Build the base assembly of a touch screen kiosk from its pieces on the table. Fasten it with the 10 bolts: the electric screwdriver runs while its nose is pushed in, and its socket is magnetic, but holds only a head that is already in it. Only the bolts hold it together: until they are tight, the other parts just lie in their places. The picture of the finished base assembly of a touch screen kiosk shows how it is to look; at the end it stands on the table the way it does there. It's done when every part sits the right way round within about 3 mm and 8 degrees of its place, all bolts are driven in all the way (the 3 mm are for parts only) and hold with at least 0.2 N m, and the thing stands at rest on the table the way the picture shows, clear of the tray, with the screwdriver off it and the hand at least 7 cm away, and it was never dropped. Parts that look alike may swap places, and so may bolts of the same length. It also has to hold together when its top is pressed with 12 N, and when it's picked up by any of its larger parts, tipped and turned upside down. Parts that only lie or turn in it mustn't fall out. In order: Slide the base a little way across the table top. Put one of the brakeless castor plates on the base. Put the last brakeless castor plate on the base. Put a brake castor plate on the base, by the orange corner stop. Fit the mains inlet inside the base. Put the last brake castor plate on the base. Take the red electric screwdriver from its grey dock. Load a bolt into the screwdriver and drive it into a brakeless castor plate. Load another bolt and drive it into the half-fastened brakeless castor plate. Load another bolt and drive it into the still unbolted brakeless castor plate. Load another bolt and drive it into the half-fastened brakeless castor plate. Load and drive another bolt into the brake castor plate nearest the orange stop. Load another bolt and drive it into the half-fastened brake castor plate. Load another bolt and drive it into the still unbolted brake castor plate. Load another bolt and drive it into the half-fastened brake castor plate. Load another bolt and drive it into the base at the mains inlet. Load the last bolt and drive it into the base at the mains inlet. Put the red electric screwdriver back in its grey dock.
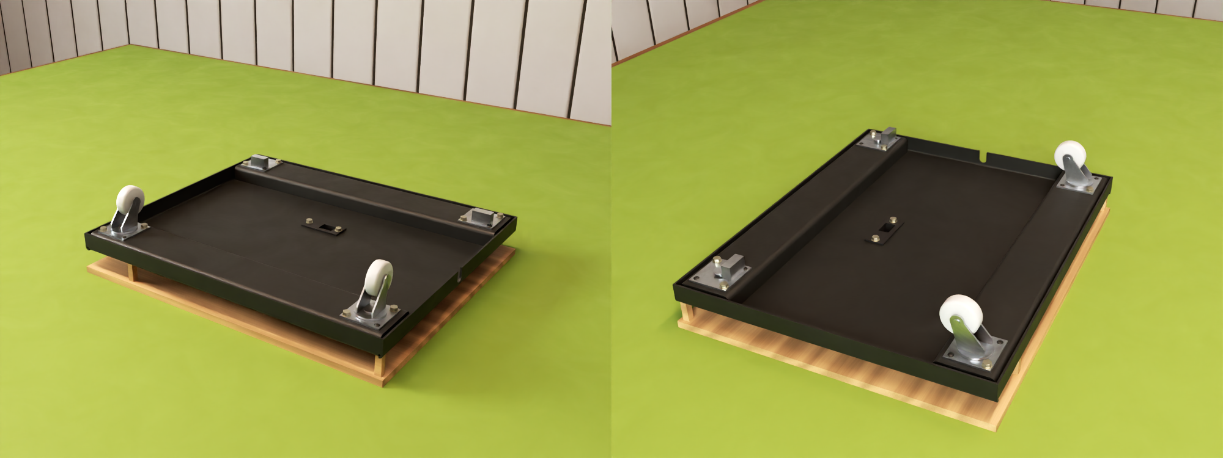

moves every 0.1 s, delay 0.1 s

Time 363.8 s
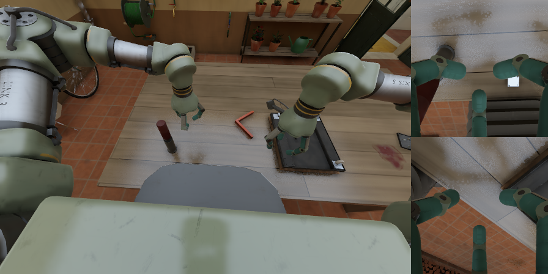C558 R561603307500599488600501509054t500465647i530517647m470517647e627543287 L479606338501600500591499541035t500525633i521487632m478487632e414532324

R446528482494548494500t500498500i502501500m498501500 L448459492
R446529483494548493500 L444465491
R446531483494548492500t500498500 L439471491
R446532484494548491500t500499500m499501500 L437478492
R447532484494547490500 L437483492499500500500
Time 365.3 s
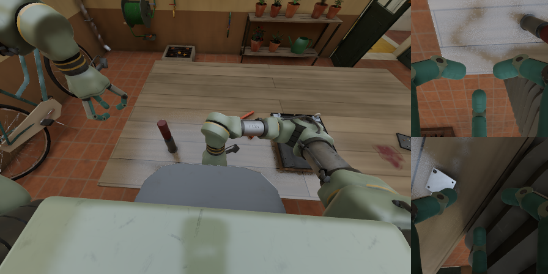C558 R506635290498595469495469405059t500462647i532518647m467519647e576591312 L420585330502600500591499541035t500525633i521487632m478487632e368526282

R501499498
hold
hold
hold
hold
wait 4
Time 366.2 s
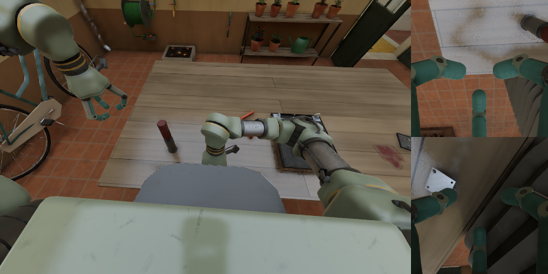C558 R506635289498595469495469405059t500462647i532518647m467519647e576591312 L420585330501600500591499541035t500525633i521487632m478487632e368526282

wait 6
R501500500
R500504500
R500509500
R500513500
R500514500
R501511499
R502507497
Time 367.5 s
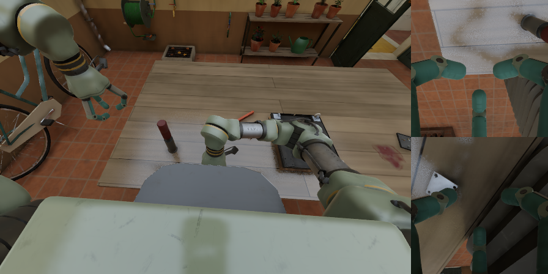C558 R506639290498595469495469405059t500462647i532518647m467519647e576592311 L420585330501600500591499541035t500525633i521487632m478487632e368526282

R504503496
R505501496
R506501496
R506501496
R506502496
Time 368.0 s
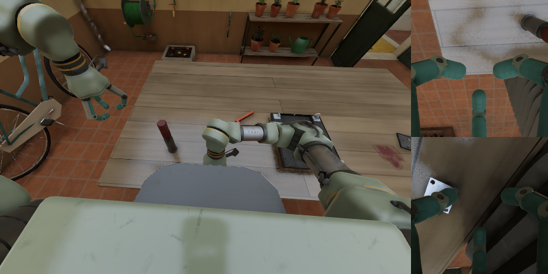C558 R507641289498595470495469405059t500462647i532518647m467519647e578594309 L420585330501600500591499541035t500525633i521487632m478487632e368526282

R505503496
R505504496
R505504496
R504504496
hold
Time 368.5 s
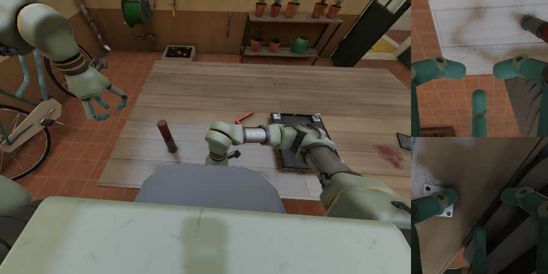C558 R509643288498595470495470405059t500463647i532518647m467519647e580595308 L420585330501600500591499541035t500525633i521487632m478487632e368526282

hold
R501497499
R501494499
R500487499
R500478499
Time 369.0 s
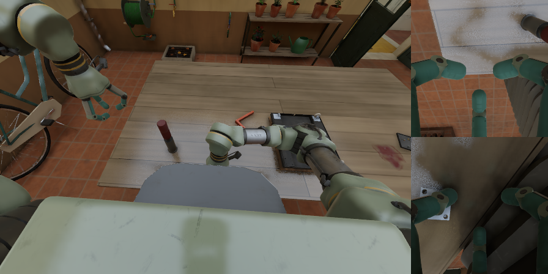C558 R509643287498595470495469405059t500463647i532518647m467519647e580594308 L420585330501600500591499541035t500525633i521487632m478487632e368526282

R500472499e497489507
R500471500
R500477499
R501486499
R501493499
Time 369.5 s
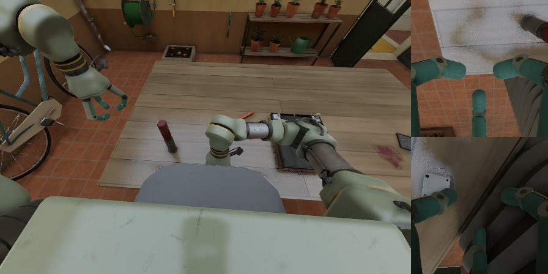C558 R509634287498595470495470405059t500462647i532518647m467519647e579591311 L420585330501600500591499541035t500525633i521487632m478487632e368526282

hold
hold
L501498499
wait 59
Rt500501500m501499500
R500498500501497501500
R500497501502492501500t500502500i498499500m502499500
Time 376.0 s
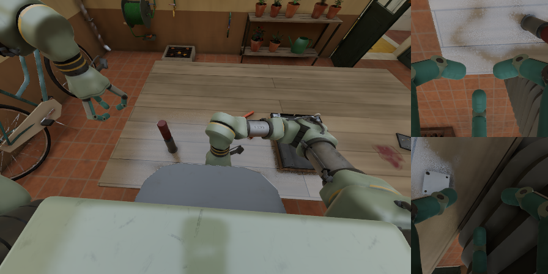C558 R509632287498595469495469405059t500463647i532518647m467519647e579590311 L420585330501600500591499541035t500525633i521487632m478487632e368526282

R498495503503482501500t500504500i494497499m505497499
R496493505505471501500t500512497i484491495m515491495
R494492507506462501500t500519494i476486490m524486490
R493493508506457501500t500525490i470483484m530483484
R493496509504455500500t500518493i480489490m520489490
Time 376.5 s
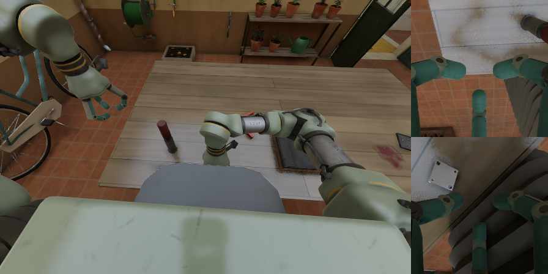C558 R508631290506597476528475407021t500478643i514508641m485508641e571580318 L420585330501600500591499541035t500525633i521487632m478487632e368526282

R494499510503454500500t500512496i488493495m512493495
R494502510502454498500t500501502i497500502m503500502e470471513
R495505510501454497500t500500502i498501502m502500502
R494506510500454496500t500490506i513509509m488509509
R494507511499454495500t500493505i511508508m490508508
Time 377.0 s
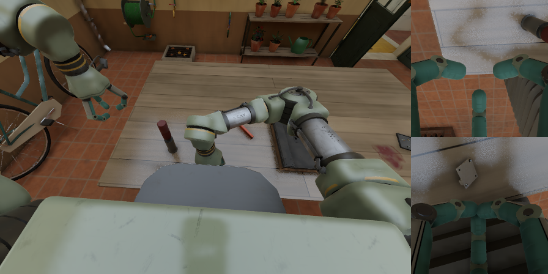C558 R506631294519597487575477438000t500489641i506502639m493502639e561570322 L420585330501600500591499541035t500525633i521487632m478487632e368526282

R494507511497455494500t500492504i511507506m490507506
R494508510496457493500m495503502
R495508507496464493500
R496507504497473495500
R498504502499484497500t500499501
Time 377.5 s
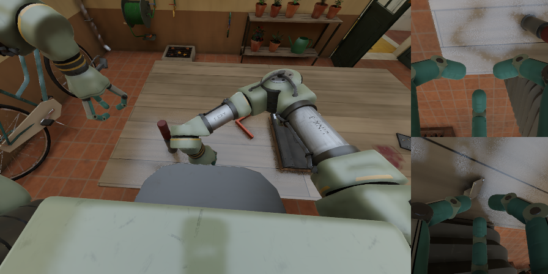C558 R504635299533594500594467498025t500480646i518510647m482510647e545558324 L420585330501600500591499541035t500525633i521487632m478487632e368526282

R500502500500492499500
R500500500500497500500
hold
hold
hold
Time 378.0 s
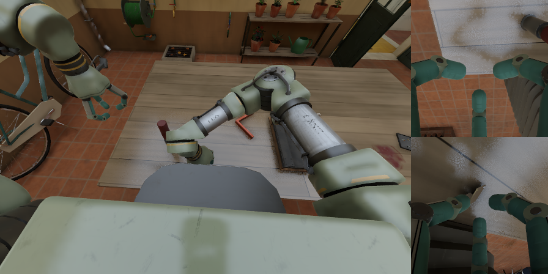C558 R503636300535594503593465509026t500479647i518510647m482511647e543557324 L420585330501600500591499541035t500525633i521487632m478487632e368526282

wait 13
R501500499
R503503499
R504508499
R507514499501499500500
R507518499
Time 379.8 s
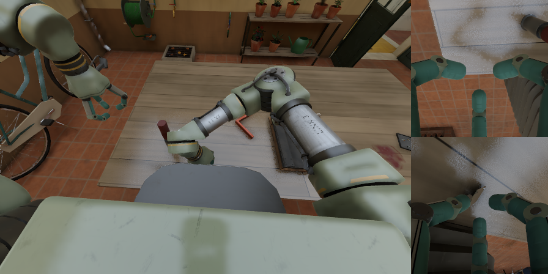C558 R504638300535594503593465509026t500479647i518510647m482511647e544559324 L420585330501600500591499541035t500525633i521487632m478487632e368526282

R507518499
R505515500
R504510500
hold
R502502499
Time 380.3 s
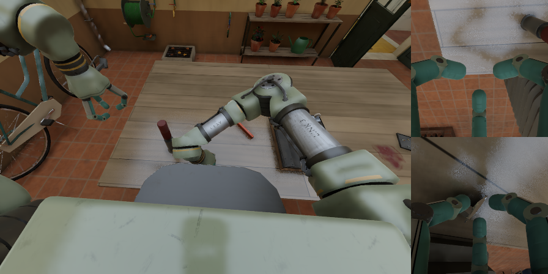C558 R506644300535594503593465509026t500479647i518510647m482511647e545562323 L420585330501600500591499541035t500525633i521487632m478487632e368526282

hold
hold
Rt500502500i498499500m502499500
Rt500505500i495497500m504497500
Rt500505500m504497500
Rt500502499i498499499m502499499
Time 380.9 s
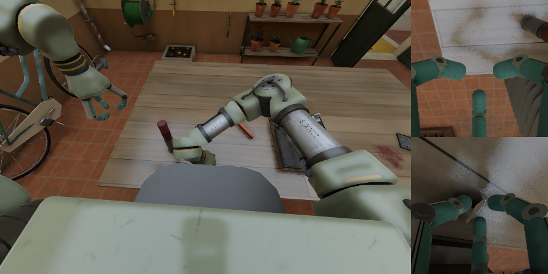C558 R506645300535594504593465509021t500482647i516509647m484509647e545563323 L420585330501600500591499541035t500525633i521487632m478487632e368526282

Rt500505498i494497497m506497497
R502498499t500505498i494497497m506497497
R504496499t500504499i495498498m505497498e506502500
R506495499i497498499
R507494499t500501500
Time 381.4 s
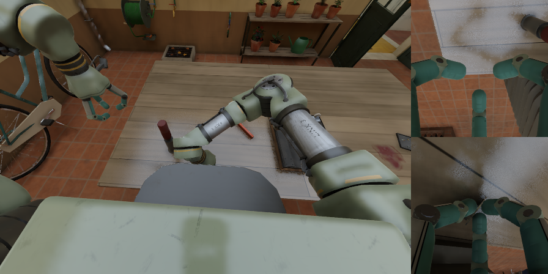C558 R507644300535594504593465509007t500488645i509506644m491506644e545563323 L420585330501600500591499541035t500525633i521487632m478487632e368526282

R506495500
Rm501499500
hold
Rt500501499
hold
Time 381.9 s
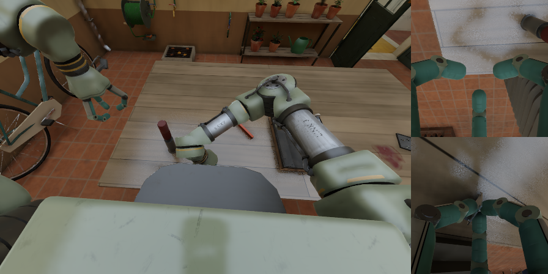C558 R508643300534594504593465509004t500488645i508505644m492505644e548563324 L420585330501600500591499541035t500525633i521487632m478487632e368526282

Ri499499500
Rt500501500
R500498499
R500497498
R500494498m501500500
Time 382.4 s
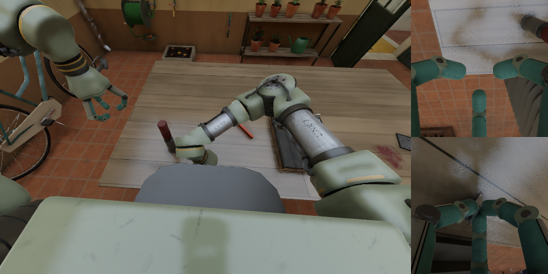C558 R508643300535594504593465509004t500489645i508505644m492505644e548563324 L420585330501600500591499541035t500525633i521487632m478487632e368526282

R501488499
R501480499t500502500
R501476499
R501477499m501499500
R501484499i499499500
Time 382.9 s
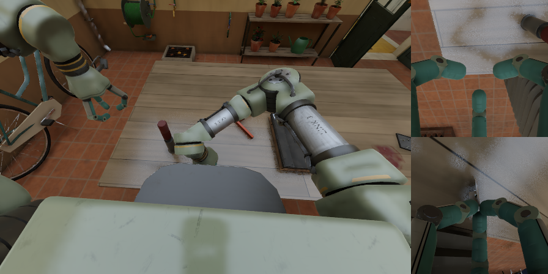C558 R508637300534594504593465509002t500490645i508504644m492505644e548559324 L420585330501600500591499541035t500525633i521487632m478487632e368526282

Rt500501500i498499500m501499500
hold
R501500499m502499500
Rt500502499i498499499m502499499
hold
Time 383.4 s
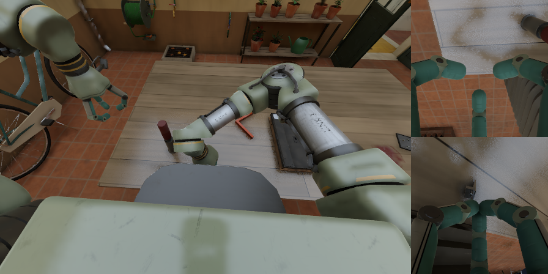C558 R508635300534594504593465509001t500491645i507504645m493504645e548556325 L420585330501600500591499541035t500525633i521487632m478487632e368526282

Rm502499499
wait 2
R501503499
R500508499500500501500
R500505499
R500496499
R500490499
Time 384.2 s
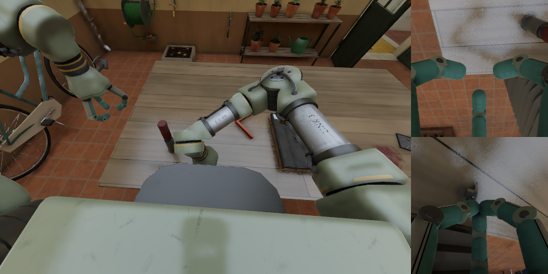C558 R508637300534594503593466509001t500491645i507504644m493504644e548558324 L420585330501600500591499541035t500525633i521487632m478487632e368526282

hold
hold
hold
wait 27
R501501499
R501503499
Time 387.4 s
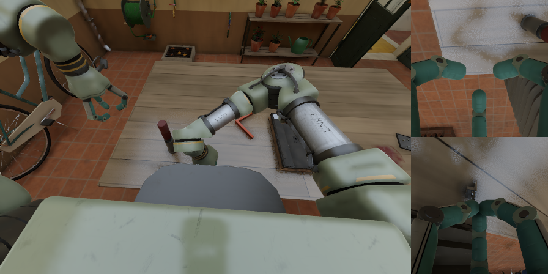C558 R508635300534594503594466509001t500491645i507504644m493504644e548556325 L420585330501600500591499541035t500525633i521487632m478487632e368526282

R501508500
R500511500
R500515500
R500517500t500501500i499500500
R501515500i498499499
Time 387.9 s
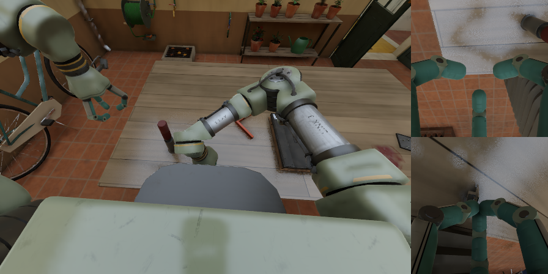C558 R508638301534594503594466509001t500491645i507504644m493504644e548559324 L420585330501600500591499541035t500525633i521487632m478487632e368526282

R501512500
R501509500i498499499m500500501
Rt500496501i502502501m495502503
Rt500491501i507504501m489505504
R503505501t500493501i505503501m490505505
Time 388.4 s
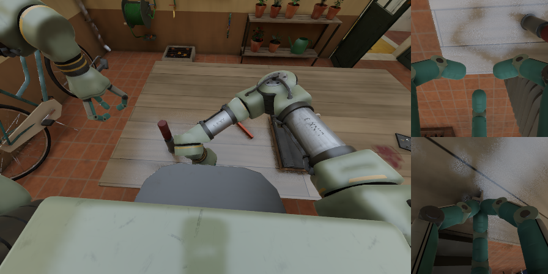C558 R507641301534594503594466509001t500491645i509505645m496504641e547561325 L420585330501600500591499541035t500525633i521487632m478487632e368526283

R502500500t500491501i508505501m482509508
R499494499m481508508
R496487499t500496500i504502500m480508508
R495481497m481507507
R494480498m493503503
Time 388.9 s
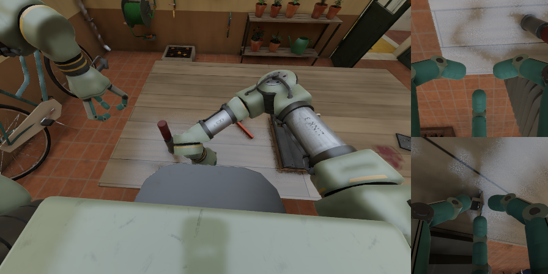C558 R507640301534594503594466509026t500479647i518510647m481511647e547560324 L420585330501600499591499541035t500525633i521487632m478487632e368526282

R495484498m504498499
R497490499m508497497
Rm508497497
hold
hold
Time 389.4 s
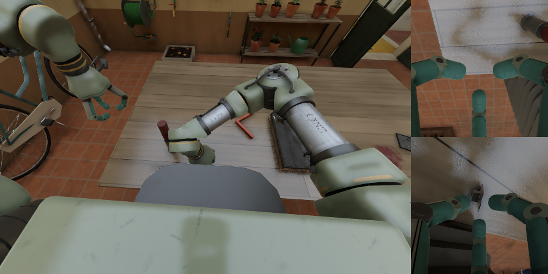C558 R505635301534594503594466509027t500479646i518510646m481511647e545556324 L420585330501600500591499541035t500525633i521487632m478487632e368526282

hold
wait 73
R501498498502502500500
R502496497504506501500
R502495496507514502500
R503494496510522503500
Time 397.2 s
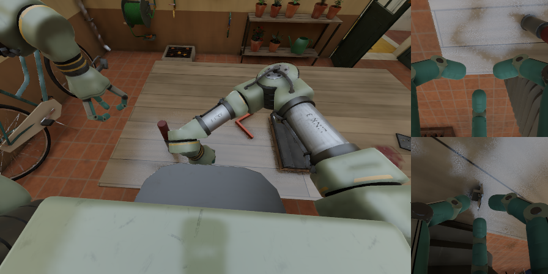C558 R505634300533594505594467502026t500479646i518510646m482511646e545556324 L420585330501600500591499541035t500525633i521487632m478487632e368526282

R504495495512529505500e511514499
R505497494514534506500
R506499494514535506500
R505502494513534506500
R504503495511528505500
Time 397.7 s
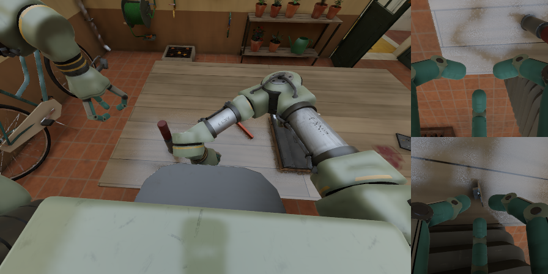C558 R506633298529595508588476460026t500479646i518510646m482511646e549561324 L420585330501600500591499541035t500525633i521487632m478487632e368526282

R503503496508521504500
R502502497505513502500
hold
hold
hold
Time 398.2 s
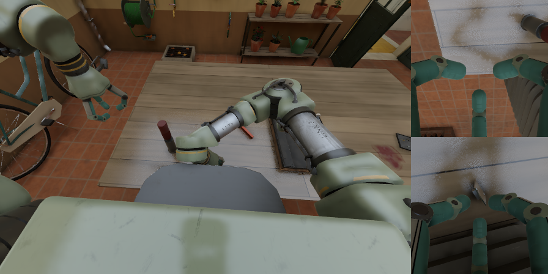C558 R506635297527596509577484438026t500479646i518510646m482511646e551566323 L420585330501600500591499541035t500525633i521487632m478487632e368526282

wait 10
R501501500
R502505500
R504510501501500501500
R505515501
R506518501e507508498
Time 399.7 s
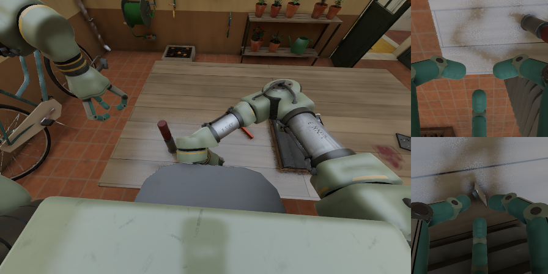C558 R507636298527596510577484438026t500479646i518510646m482511646e552567323 L420585330501600500591499541035t500525633i521487632m478487632e368526282

R506517500
R505513500500500501500e504502500
R503509499
R502505500
hold
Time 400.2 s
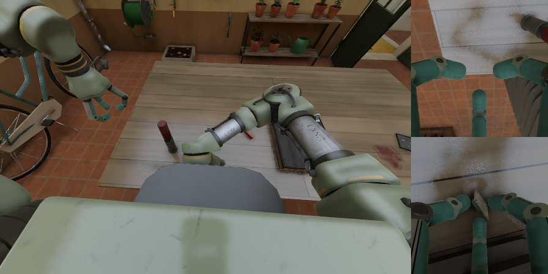C558 R509643298526596510577486437026t500479646i518510646m482511646e553569323 L420585330501600499591499541035t500525633i521487632m478487632e368526282

hold
R501499499
Rt500504500i497498500m503498500
Rt500505500i496498500m504497500
hold
Rt500505500i496498500m504497500
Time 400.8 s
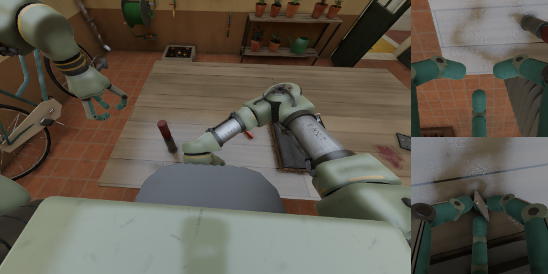C558 R509643298526596510577486437018t500483646i515509646m485509647e554569323 L420585330501600500591499541035t500525633i521487632m478487632e368526282

Rt500504500i496498500m504498500
Rt500502499i497498499m503499499
Rt500505498i493496497m507496497
Rt500505498i493496497m507496497
hold
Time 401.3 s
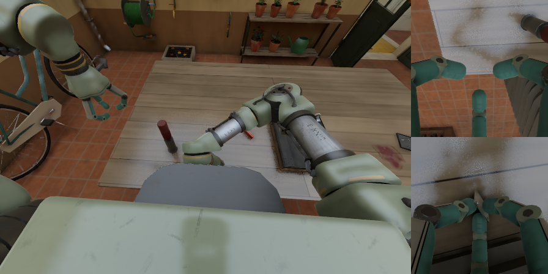C558 R509643298526596510577486437007t500488645i510506645m490506645e554569323 L420585330501600500591499541035t500525633i521487632m478487632e368526282

hold
Rt500503499
Ri496498498m503499499
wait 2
Rm504499498
hold
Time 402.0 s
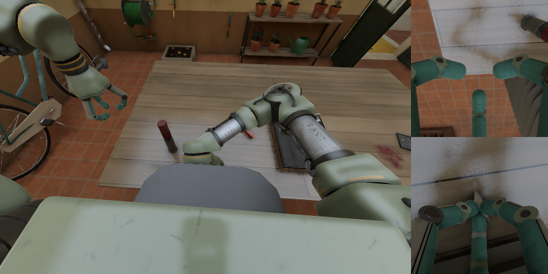C558 R509643298526596510577486437002t500491645i508505645m493504645e554569323 L420585330501600500591499541035t500525633i521487632m478487632e368526282

hold
R501496498i495497498
R502493498
R502485498
R502479498
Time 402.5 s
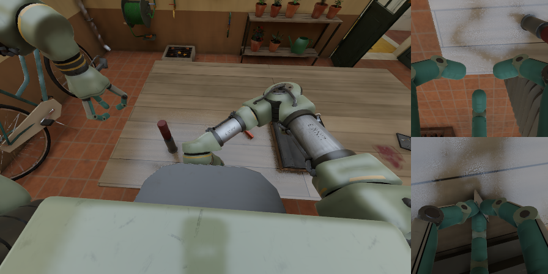C558 R509642298526596510577486438002t500491645i508505645m493504644e554568323 L420585330501600500591499541035t500525633i521487632m478487632e368526282

R502476499
R501479499
R501486500
R501492499
hold
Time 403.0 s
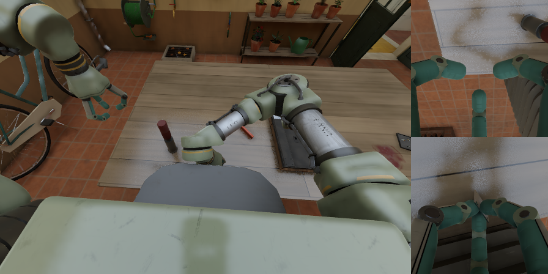C558 R509635298526596510577486437002t500491645i508505645m493503644e554563324 L420585330501600500591499541035t500525633i521487632m478487632e368526282

R501498499
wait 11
Rm503499499
hold
Ri495497497
Rm504499498
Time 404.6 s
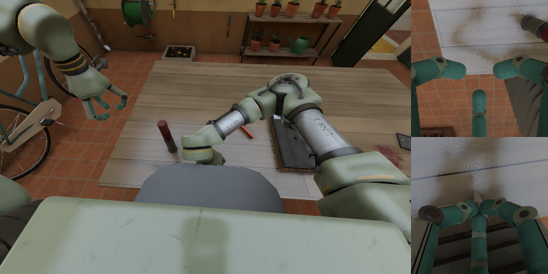C558 R509634298526596510577486438002t500491645i508505645m493503645e554562324 L420585330501600500591499541035t500525633i521487632m478487632e368526282

hold
hold
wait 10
R501499499
R505499500499499503500
R512500502497499507500
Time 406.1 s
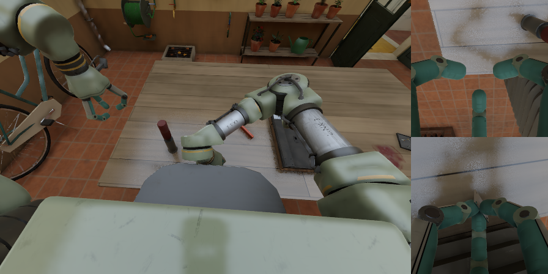C558 R509634298526596510577486438001t500491645i508505645m493503645e554562324 L420585330501600500591499541035t500525633i521487632m478487632e368526282

R525500505493498515500
R537499508489498523500
R548500510486498530500
R554501512484497534500e636515437
R557503513484497536500
